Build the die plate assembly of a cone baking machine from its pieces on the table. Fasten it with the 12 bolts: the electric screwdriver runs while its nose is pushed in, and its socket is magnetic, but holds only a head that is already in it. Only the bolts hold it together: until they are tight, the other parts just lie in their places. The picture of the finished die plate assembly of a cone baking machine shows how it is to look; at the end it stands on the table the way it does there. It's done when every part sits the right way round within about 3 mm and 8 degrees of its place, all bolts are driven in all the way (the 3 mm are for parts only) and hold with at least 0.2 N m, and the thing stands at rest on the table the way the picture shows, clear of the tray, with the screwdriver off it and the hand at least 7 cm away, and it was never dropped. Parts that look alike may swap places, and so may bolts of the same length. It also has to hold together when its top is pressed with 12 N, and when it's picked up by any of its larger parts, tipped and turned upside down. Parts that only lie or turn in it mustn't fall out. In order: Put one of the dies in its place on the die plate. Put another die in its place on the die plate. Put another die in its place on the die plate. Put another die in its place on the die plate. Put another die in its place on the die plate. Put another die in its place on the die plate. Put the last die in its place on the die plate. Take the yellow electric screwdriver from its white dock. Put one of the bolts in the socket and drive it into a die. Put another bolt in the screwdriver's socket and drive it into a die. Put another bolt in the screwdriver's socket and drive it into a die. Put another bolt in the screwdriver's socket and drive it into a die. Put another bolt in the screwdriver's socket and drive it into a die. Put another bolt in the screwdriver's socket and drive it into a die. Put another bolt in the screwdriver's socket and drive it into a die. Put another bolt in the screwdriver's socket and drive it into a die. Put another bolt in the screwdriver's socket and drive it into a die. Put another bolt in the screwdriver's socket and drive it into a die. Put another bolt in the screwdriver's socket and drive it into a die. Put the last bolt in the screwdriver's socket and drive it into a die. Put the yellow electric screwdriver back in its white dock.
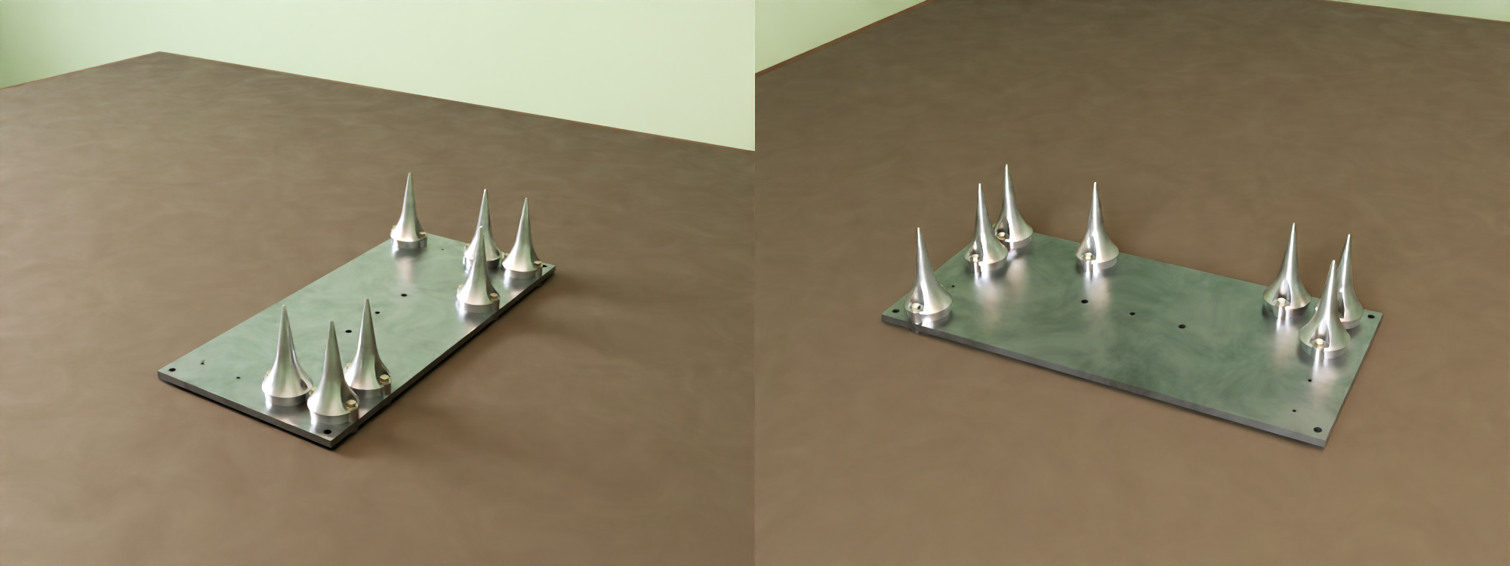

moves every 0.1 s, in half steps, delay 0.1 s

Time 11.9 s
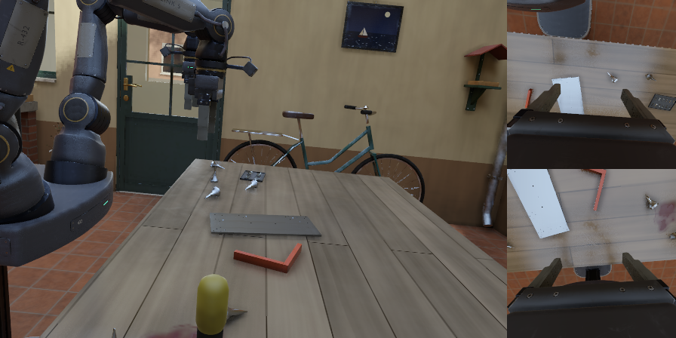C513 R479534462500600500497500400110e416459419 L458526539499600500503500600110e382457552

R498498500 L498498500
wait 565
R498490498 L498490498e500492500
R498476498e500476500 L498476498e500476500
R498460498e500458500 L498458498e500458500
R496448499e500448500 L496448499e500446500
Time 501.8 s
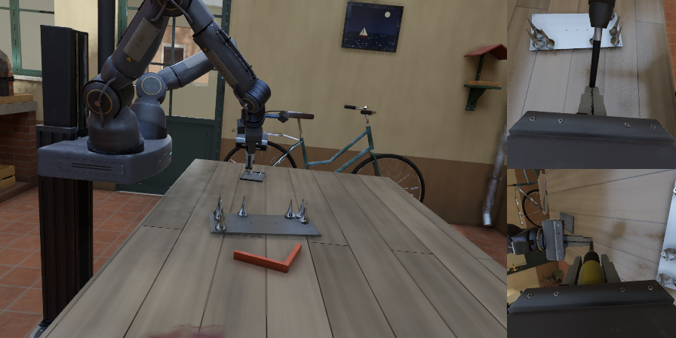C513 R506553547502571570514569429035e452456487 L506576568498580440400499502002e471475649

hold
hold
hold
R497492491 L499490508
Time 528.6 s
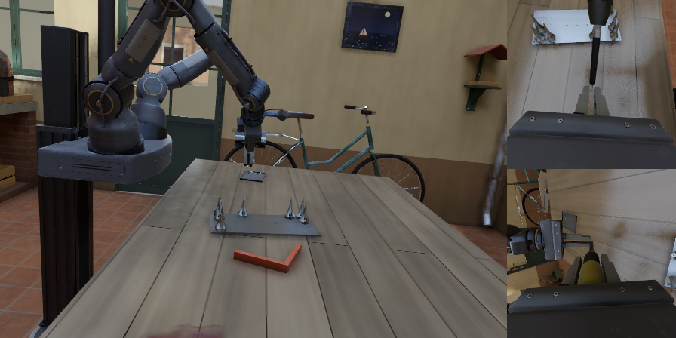C513 R505550549501572569515568428035e450454489 L505572577499579439400499502008e465473655

R496458437464500500500 L510474589510482514500e460470520
R496462437451500502500 L519492606517470519500
R496468440443500503500 L522506613520462524500
R496474440437500502500 L520510613524454526500
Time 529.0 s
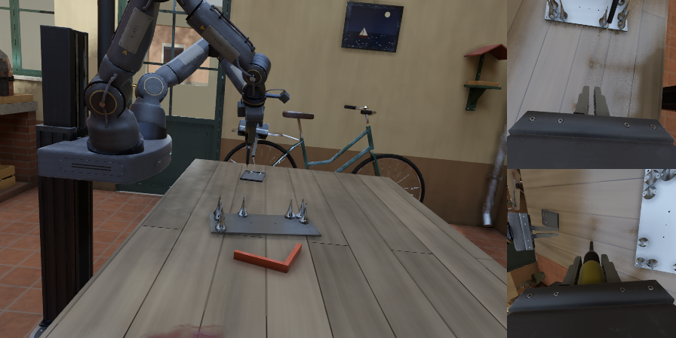C513 R505543537500590543514543411035e441446495 L508570598499585447402488482008e458466657

R497484443437500500500 L518510614526448529500e490482488
R499516455445500499500 L515508616528444527500
R501550468457500501500 L515508618530440525500
R501576482473500502500e546516550 L519506619531438521500
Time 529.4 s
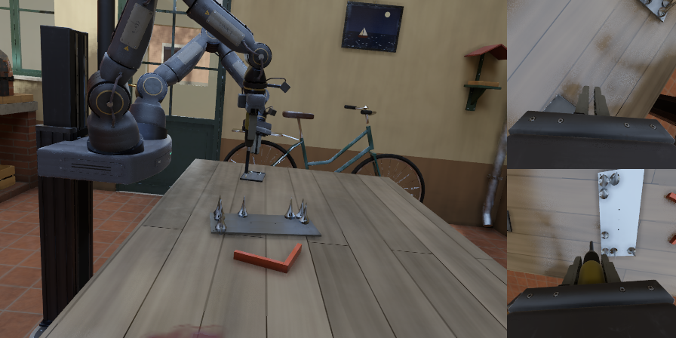C513 R505546527500600506514506401035e441444505 L512572622499593464421477442008e456463654

R499588492488500500500 L521506619531436519500
R496578497 L519508617530436517500
R494558497 L516512612528438513500
R494530499 L512532599527442507500e528520490
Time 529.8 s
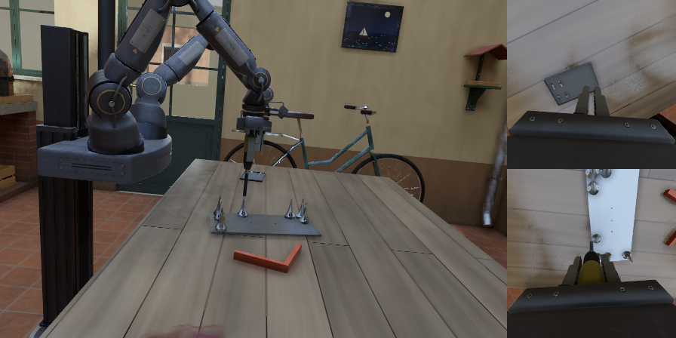C513 R505562526499600500514500401035e450449511 L516574646499599484459485410008e459462650

L509556581524448504500
R498498500 L506580552520456503500
L502590523516466501500e560550465
L499578504510480500500e553544460
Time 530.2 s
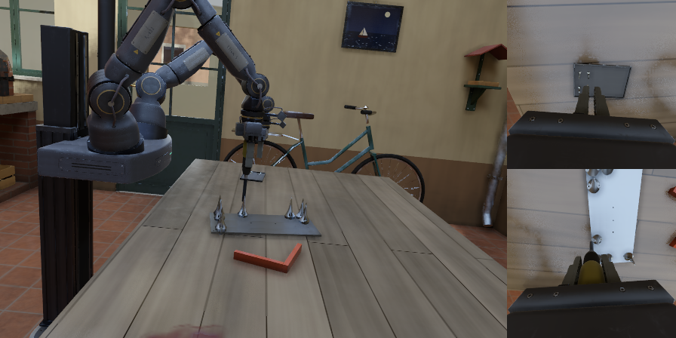C513 R505563526500600500514501401035e451449511 L518589658499600498490498401008e469470646

L498554500506492499500
L498528500502498498500e521520485
L498512500
L498500500
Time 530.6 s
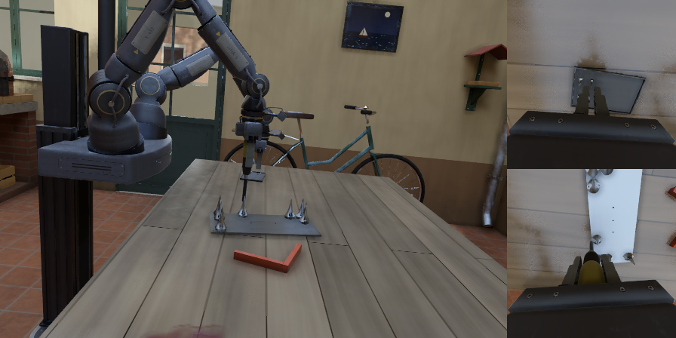C513 R505563526500600501514501401035e451449511 L518597659499600500494500400008e474475643

hold
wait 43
R498500498 L498500500
R499506496 L496512499500504500500
R497514493 L496524497500506500500
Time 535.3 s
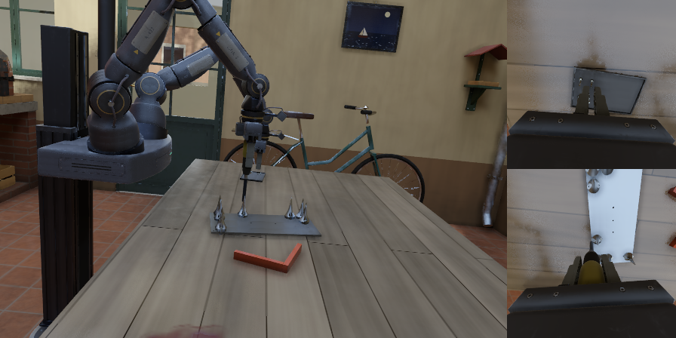C513 R505564526500600501514501401035e451449511 L518597659500600500494500400008e474475643

R497514493 L496524497
R497510495 L496516499500502500500
R498504498 L496506501
L498504502
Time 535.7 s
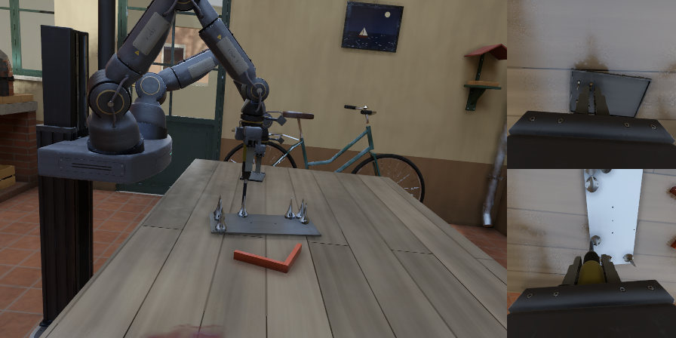C513 R504567525499600501514501401035e453450511 L517601659499600500491500400008e475478643

R498500500 L498504500
R498500500 L498504500
R498500498 L498502500
R498500498 L498504500
